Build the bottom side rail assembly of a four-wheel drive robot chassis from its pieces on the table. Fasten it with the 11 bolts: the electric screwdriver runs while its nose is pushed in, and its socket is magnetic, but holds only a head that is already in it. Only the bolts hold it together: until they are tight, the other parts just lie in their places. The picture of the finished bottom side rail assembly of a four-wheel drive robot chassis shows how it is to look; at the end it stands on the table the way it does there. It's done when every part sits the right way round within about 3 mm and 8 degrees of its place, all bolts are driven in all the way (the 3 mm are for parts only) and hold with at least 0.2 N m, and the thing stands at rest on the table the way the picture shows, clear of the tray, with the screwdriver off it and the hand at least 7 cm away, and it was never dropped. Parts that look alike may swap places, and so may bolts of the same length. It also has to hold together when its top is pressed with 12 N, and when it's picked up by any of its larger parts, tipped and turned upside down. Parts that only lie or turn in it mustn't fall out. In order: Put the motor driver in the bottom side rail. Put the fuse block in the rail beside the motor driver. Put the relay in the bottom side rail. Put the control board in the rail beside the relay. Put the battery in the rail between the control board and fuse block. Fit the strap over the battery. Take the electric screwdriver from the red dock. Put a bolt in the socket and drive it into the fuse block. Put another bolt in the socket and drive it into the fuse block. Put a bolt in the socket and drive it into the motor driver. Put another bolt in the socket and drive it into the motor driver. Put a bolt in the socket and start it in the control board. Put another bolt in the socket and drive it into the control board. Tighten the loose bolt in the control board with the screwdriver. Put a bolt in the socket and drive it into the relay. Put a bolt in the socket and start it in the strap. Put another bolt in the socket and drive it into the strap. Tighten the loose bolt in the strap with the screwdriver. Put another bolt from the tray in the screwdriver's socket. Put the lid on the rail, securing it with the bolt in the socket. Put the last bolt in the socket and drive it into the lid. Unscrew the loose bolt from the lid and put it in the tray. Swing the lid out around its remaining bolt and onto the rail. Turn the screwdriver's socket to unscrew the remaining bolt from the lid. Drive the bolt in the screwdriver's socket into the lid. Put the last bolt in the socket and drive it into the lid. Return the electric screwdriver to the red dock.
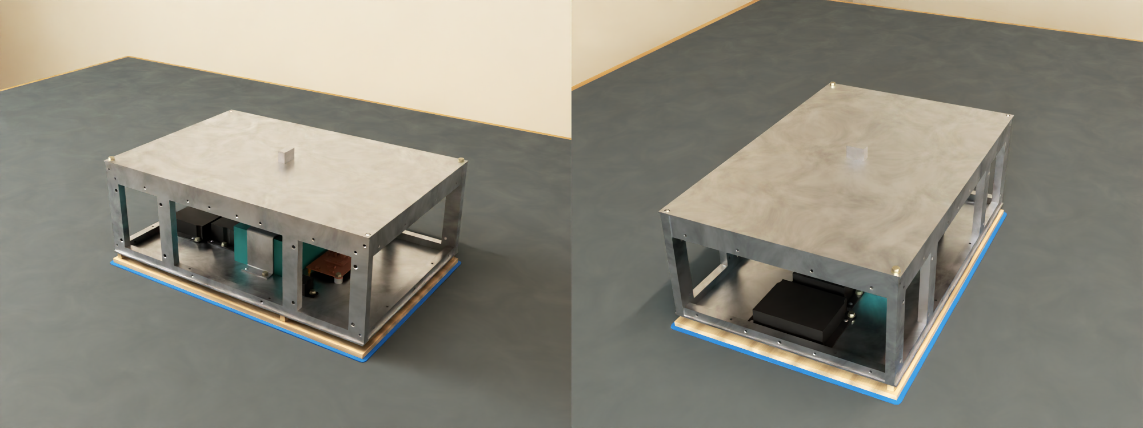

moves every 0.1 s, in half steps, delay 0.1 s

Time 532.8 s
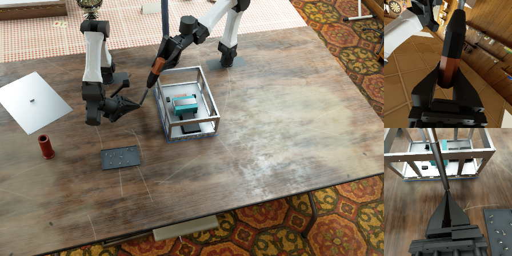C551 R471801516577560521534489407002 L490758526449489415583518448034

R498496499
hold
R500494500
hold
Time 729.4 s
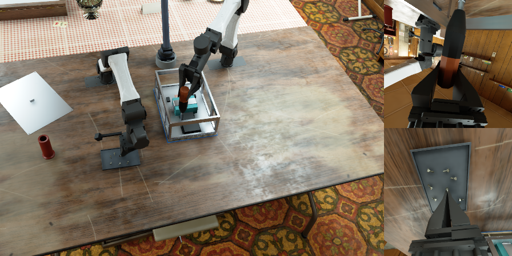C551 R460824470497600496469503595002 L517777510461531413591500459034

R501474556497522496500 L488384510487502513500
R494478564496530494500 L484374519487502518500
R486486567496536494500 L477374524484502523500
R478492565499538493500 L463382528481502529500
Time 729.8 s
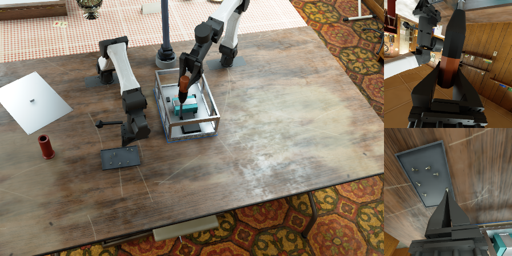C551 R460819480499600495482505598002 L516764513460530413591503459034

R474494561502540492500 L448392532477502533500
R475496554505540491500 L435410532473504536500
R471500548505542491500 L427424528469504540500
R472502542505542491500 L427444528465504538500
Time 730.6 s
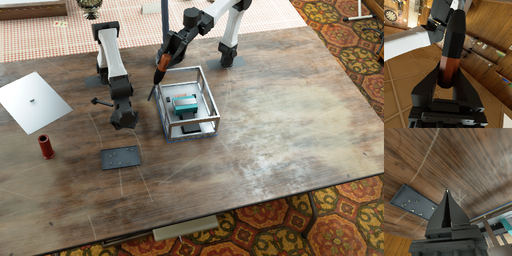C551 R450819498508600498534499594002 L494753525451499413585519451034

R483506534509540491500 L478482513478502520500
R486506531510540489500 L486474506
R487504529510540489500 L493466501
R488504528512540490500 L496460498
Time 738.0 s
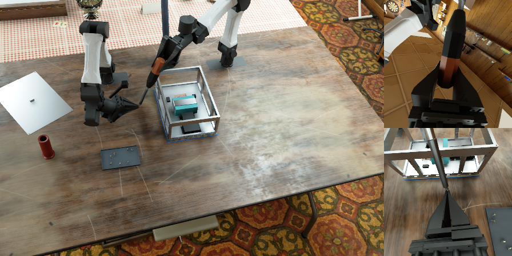C551 R470802516577560522534490407002 L490759527450491414584520449034

R504492502
hold
hold
hold
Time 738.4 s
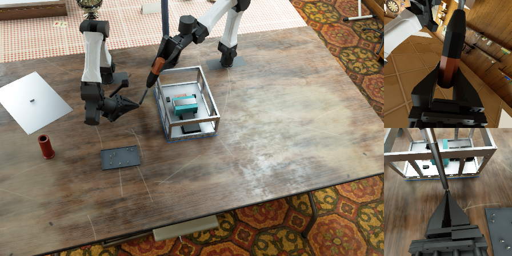C551 R470801516577560522534490407002 L490759527450490414584520449034

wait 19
R499500502
R499502502
R501500503
R504498502
R502494501
hold
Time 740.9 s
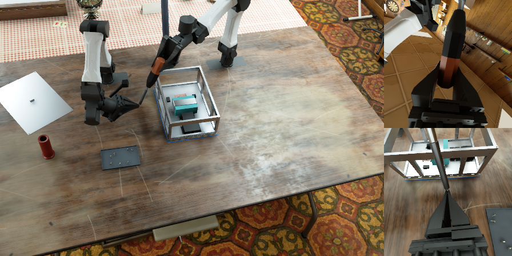C551 R470802517577560522534490407002 L490759527450490414584520449034

hold
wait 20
R502494501
L502460501
R504490502502502496500 L501468503490502511500
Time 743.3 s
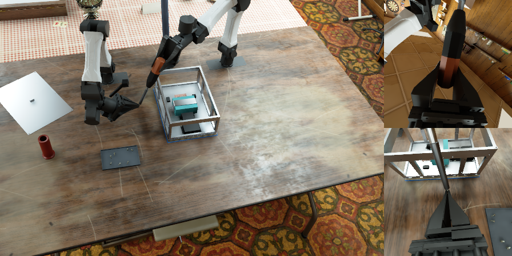C551 R470801517577560522534490407002 L490759527450490414584520449034

R505484503505502494500 L501480503495502506500
R509474505508504488500 L498494504499502502500
R513464505511506483500 L495510506503504499500
R517452506513506479500 L495520506508506497500
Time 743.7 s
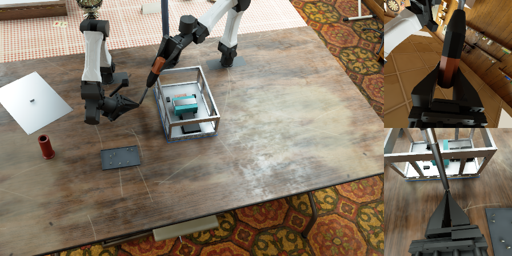C551 R470801517577560522534490407002 L490759527450490414584520449034

R521446506514508476500 L489518508509508500500
R522444505515508474500 L484516510508510502500
R522444505515508474497 L481512511507512504500
R520448505 L479506510506512505500
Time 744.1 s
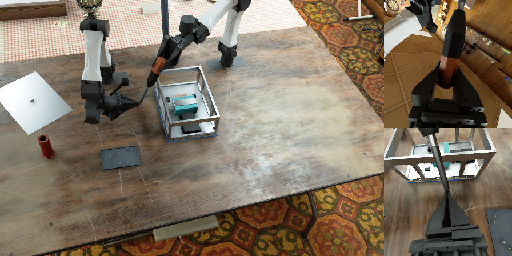C551 R471799517578559522534491406002 L490759527450490414584521449034

R514464507511506483500 L483492507503508508500
R508482506505502491500 L489474504495504511500
R504494506502500496500 L496466500491502513500
R500504504502500501500 L499460497489500512500
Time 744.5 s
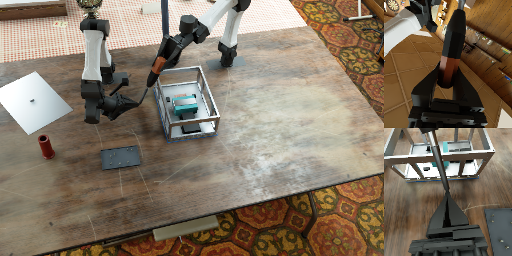C551 R470800517578559521534489406000 L490758527450490414584520449034

R498508504501498503500 L501452498487498516500
R497508501 L500448500486500515500
R497504501499500502500 L500448500486500515500
hold
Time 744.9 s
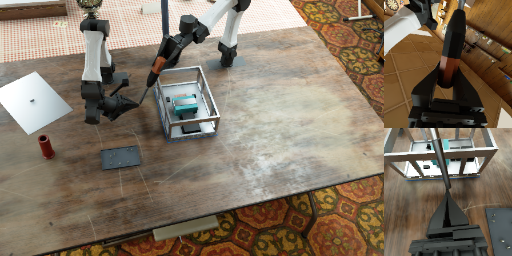C551 R470801517577560522535490407000 L490758527451489414584520449034

L500454500487500516500
hold
L499452502
hold
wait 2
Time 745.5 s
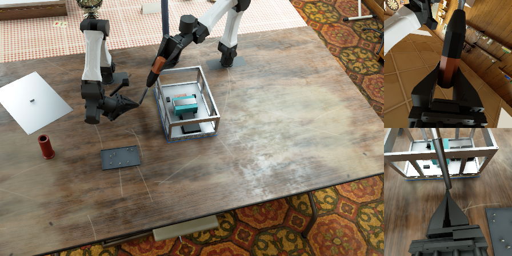C551 R470801517576561521534490407000 L490758526451489414584520449034

hold
hold
hold
hold
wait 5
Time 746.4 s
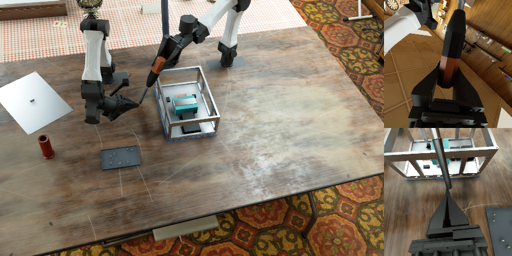C551 R470801517576561521534490407000 L490758526451489414584520449034

hold
hold
hold
R500500500500500500508
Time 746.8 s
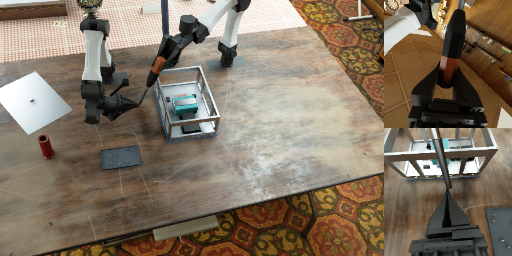C551 R470801517576561521534490407001 L490758526451489414584520449034

hold
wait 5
R501500498
R498500495
R497500492
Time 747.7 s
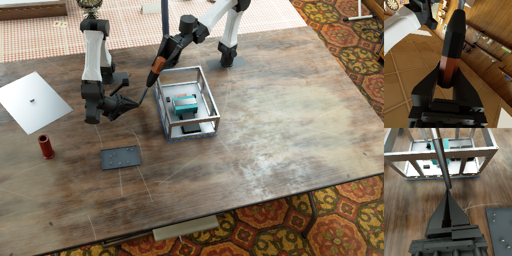C551 R470801517576561521534490407002 L490758526451489414584520449034

R496502491
R495502493
hold
hold
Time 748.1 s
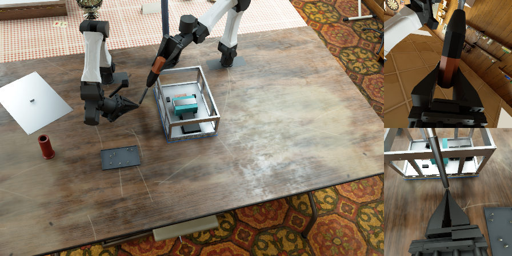C551 R470801516577561522535489407002 L490758526451489414584520449034

hold
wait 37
R500500500502498496500 L501448503
R502502501504498493500 L503448504488500514500
R503502504506498487500 L504450504
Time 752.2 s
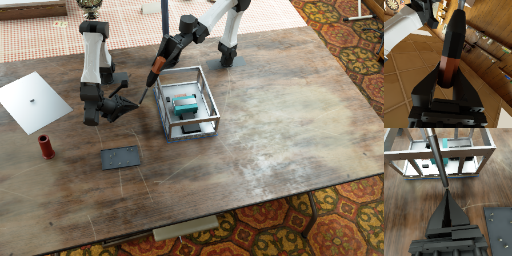C551 R470801516577560522535490407002 L490757526451489414584520449034

R503500504509498482500 L502452505489502512500
R503500504510498480500 L500456504
R501500503508500479500 L496462503
R500500500506502483500 L498464499
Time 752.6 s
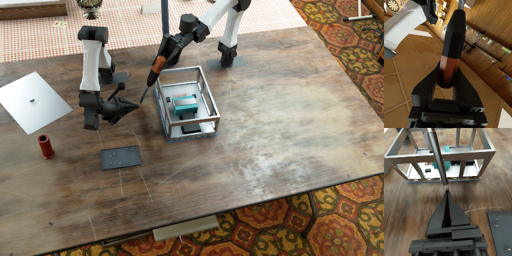C551 R470802516583550526535491407002 L490757527450490414584520449034

R500500500505502489500 L498462499488500514500
R500500500503500495500
hold
hold
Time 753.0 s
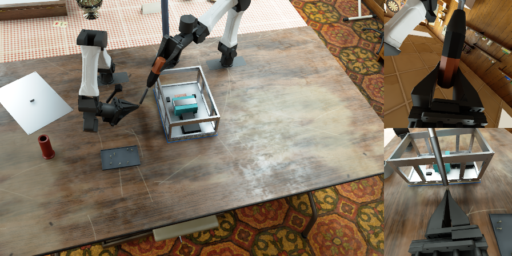C551 R470802516586544527534491407002 L490758527450490414584520449034

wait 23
R500498500
R502496501
R505494503
R504492502
R504492502
R504492502
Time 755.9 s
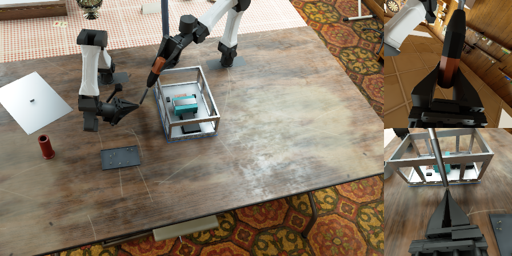C551 R470802516586544527534491406002 L490758527450490414584520449034

R504492502
R504492502
R504494502
hold
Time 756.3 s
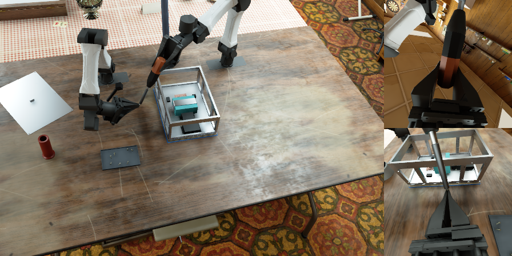C551 R471801517586544527534491406002 L490758527450490414584520449034

R502496501
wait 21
R503492499 L497462501489500512500
R504490500504502497500 L497468501490500511500
R504482500505504494500 L499482502495502506500
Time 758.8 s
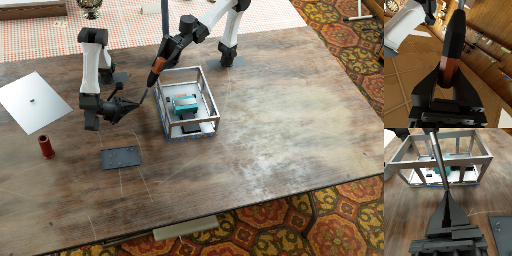C551 R471800517586544527534490406002 L490758527451490414584520450034

R507474499510506489500 L496498503499504502500
R509464500512508486500 L493514505505504498500
R513454500516510481500 L490530506510506494500
R514448498517512479500 L489536508512508495500
R514444498520514479500 L486538511512510495500
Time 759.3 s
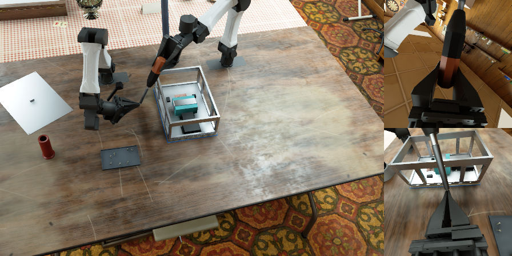C551 R471800517586544527534491406002 L490758527451490414584520450034

R514444498 L483534512513510496500
R514450498 L483530512511510496500
R510466498512508486508 L487510509504508502500
R504482500508504493500 L491488504496504507500
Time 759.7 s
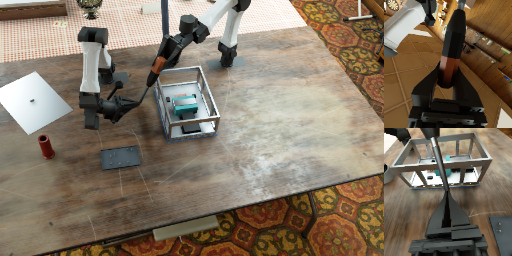C551 R471799517587542527533491406003 L490758527450490414584521449034

R503492504505500498500 L495472502493502510500
R500500504502500501500 L499462497490500511500
R498504504501500503500 L501456498487500513500
R498506504501498503500 L500452500486500515500
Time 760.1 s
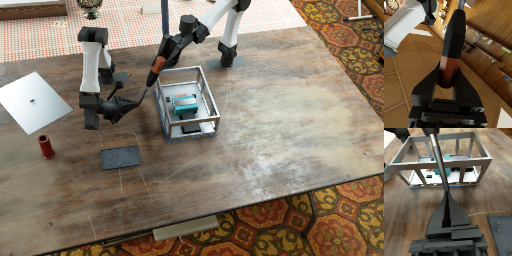C551 R471800517586544526533490406002 L490758527450489414584521449034

R499506502
hold
hold
hold
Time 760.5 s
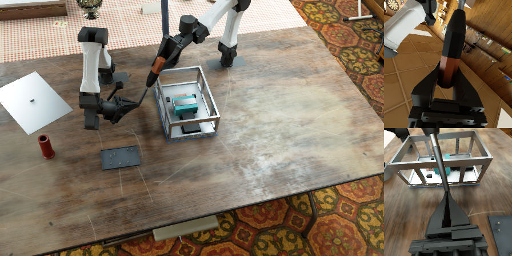C551 R471800517586544526534490406002 L490758527450489414584520449034

L500448500
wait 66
R498502504501498503515
R499502502499500502509
R499502502500500500500
hold
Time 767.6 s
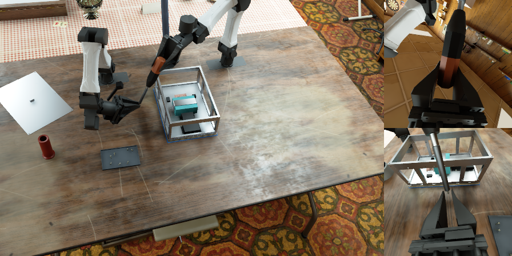C551 R471800517586544526534490406013 L490758527450489414584520449034

R500502500
R496502498 L505442503486500515500
R489502495 L512434504485498512500
R481502493493498501500 L525424504484496510500
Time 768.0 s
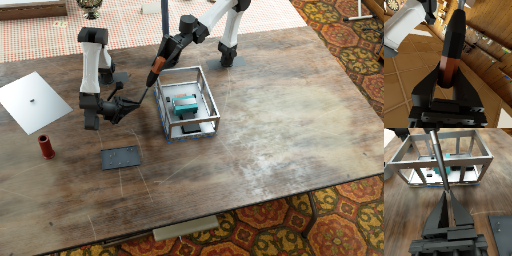C551 R471800517586544527534490407011 L490758527450489414584520449034

R475502492487496503500 L541416503482496504500
R468502493479494505500 L557416498484494496500
R463504493474492507500 L571424493487494491500
R464506491468490511500 L583442486492494485500
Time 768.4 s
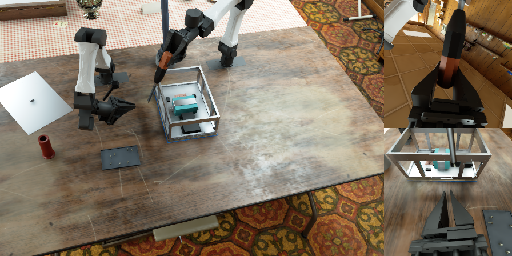C551 R465801515584548524537482409011 L498751527452491413586513451034

R465506489466488514500 L591462479497496483500
R464508486466488519500 L595486472503498481500
R465508485469486522500 L591502465505498480500
R463508484470484523500 L588514459507500481500
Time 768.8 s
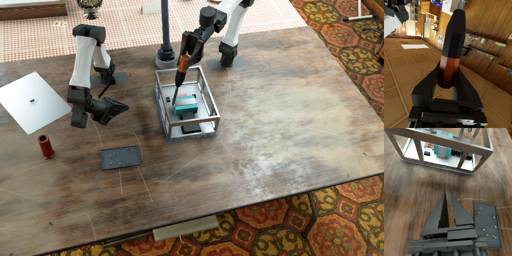C551 R459802513577561518546467417011 L516752523454506412589502454034

R461510480471484526500 L581518456507502486500
R463510477473484527500 L570526455506502492500
R464510473475482528500 L559530458503502495500
R465512467478480527500 L543526463499502497500
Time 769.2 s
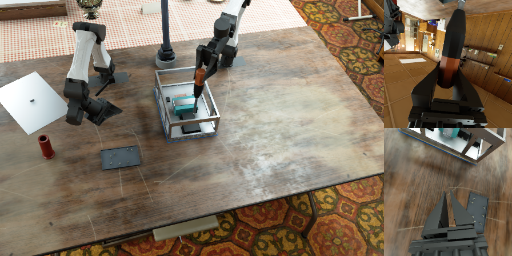C551 R453803510565575513558463427011 L531761518455523414589499454034

R465512462477480529500 L529518470494502499500
R468512461478478529500 L511510479
R471510461481478529500 L498498486487502504500
R474510453483476529500 L490486488
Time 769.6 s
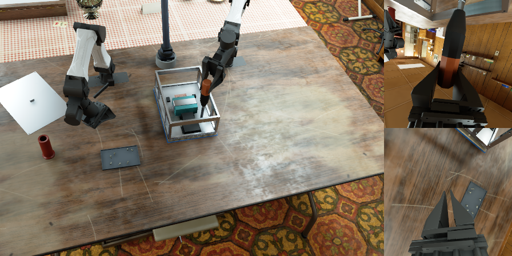C551 R446805503546588508575466443011 L538772514456530416588499453034

R476510450486476529500 L488478487
R481512448486474527500
R487516446488472528504
R492518445488472528500
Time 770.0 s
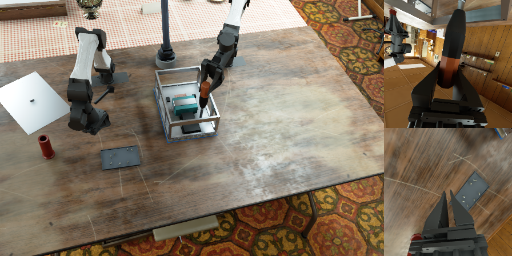C551 R442807493528596505588477458011 L537774514455530416588500453034

R499518444489470526500
R508522444492468525497
R514526446493468523500
R519532449495466520500
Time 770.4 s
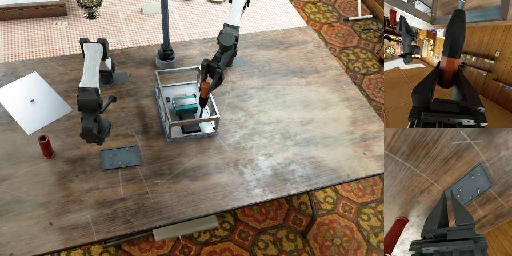C551 R443811482510599503597491477012 L537774514455530416588500453034

R523536454494464517500
R525540463495466513500
R525538472498472508500
R521532481500478504500
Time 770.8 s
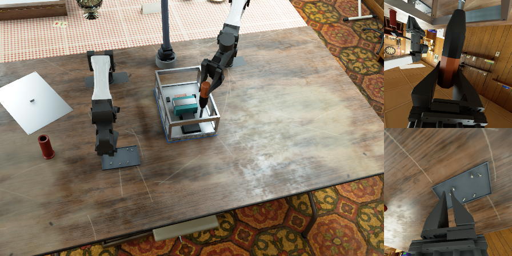C551 R448817475499600500600501499012 L537774514455530416588500453034

R513524487499486502500
R505514494
hold
R499502497500498500500
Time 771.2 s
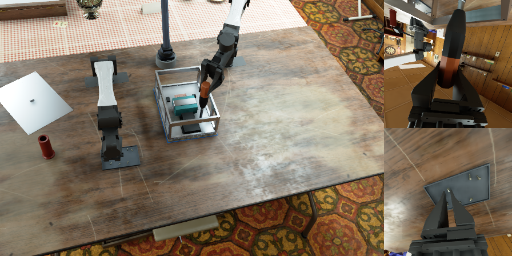C551 R450821473498600500600502507012 L537774514455530416588500453034

R498502499
hold
R500502500
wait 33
R500508500 L493466487
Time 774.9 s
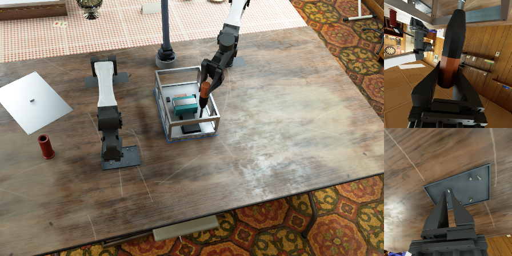C551 R450821473498600500600502508012 L537774514455530416588500453034

R499516497499498502500 L492470489
R498520499 L492472489
R500518500 L492472489
R502514501 L493470487
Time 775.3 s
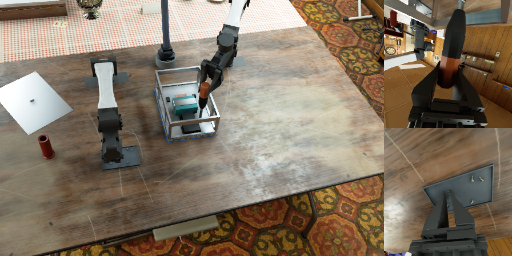C551 R450824472498600500600503508012 L537775515455530416588499452034

L492470489
L490468488
L488466487
L489464486
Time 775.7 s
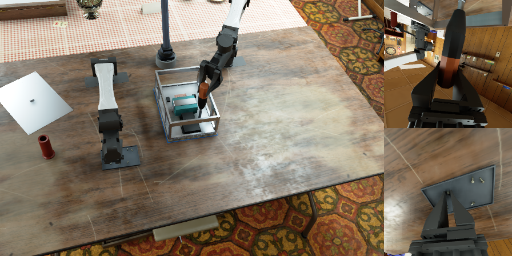C551 R450825472498600499600502508012 L536776515455530416588499452034

L489464486
hold
L493464487
hold
L493468487
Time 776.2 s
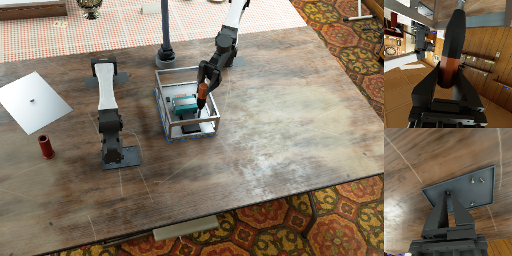C551 R450825472498600499600503508012 L535777515455530416588499452034

L493470487
L493472487
L495472488
L495470488
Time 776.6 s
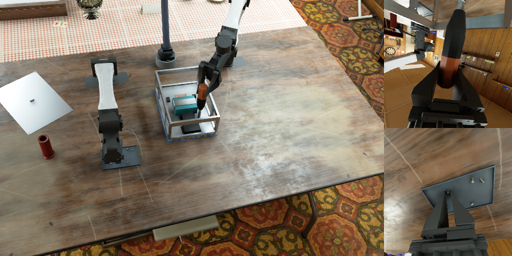C551 R450825472498600499600503508012 L535778515455530416588499453034

L492470489
L492468489487502504500
hold
hold
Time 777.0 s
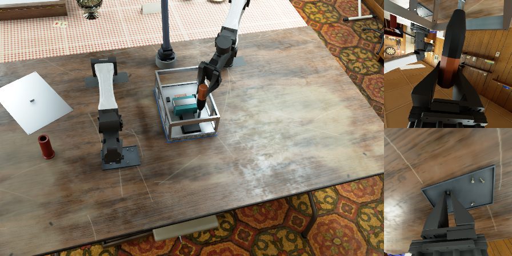C551 R450825472498600499600503508012 L535778515455530416588499453034

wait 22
R498502499500500500497 L495470488
L498476490491502504500
R500502500500498500497 L498488495496500504500
L499514506506500501500
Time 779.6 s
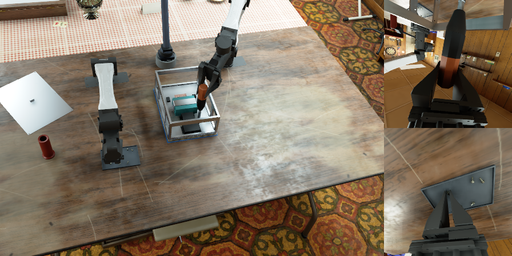C551 R450825472498600499600503508006 L535778515455530416588499453034

L504542520519500498500
L511572537532500494500
L514596552543500490500
L515608559548498489500
L516612562551498488500
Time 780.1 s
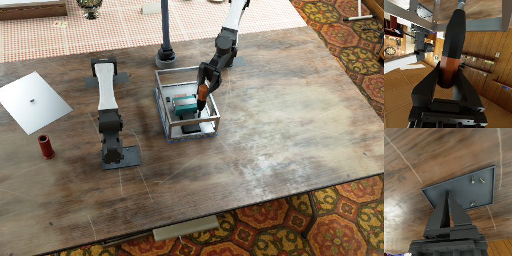C551 R450825472498600499600502509006 L536779515455530416588499453034

L519610561553498489500
L516610562
L516608562
hold
